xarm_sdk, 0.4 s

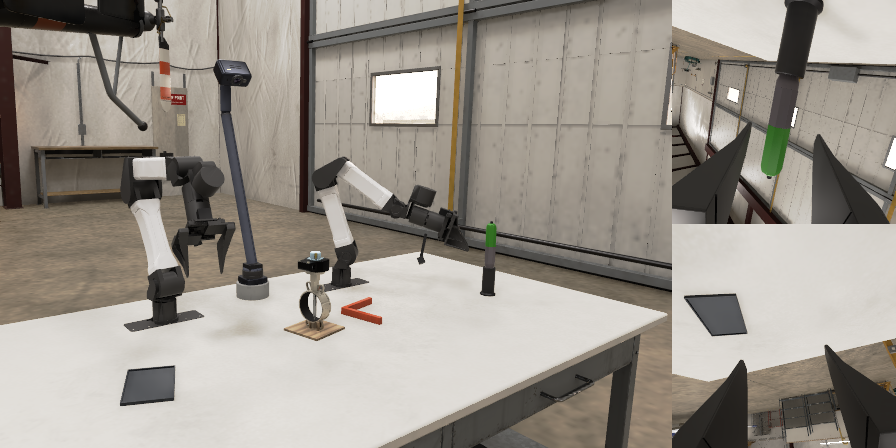R 295 -292 187, 57 -10 -82, 18 98 0, 75. L 350 564 150, 71 64 -29, -67 74 -1, 60. Camera 1438 -815 511, -77 61 -17, 62 79 2
right.set_servo_cartesian([294.6, -292.4, 186.8, 180.0, 35.3, 169.8])
right.set_gripper_position(849)
left.set_servo_cartesian([349.6, 564.2, 149.8, -178.4, 72.9, -136.6])
left.set_gripper_position(683)

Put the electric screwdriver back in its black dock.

finish()
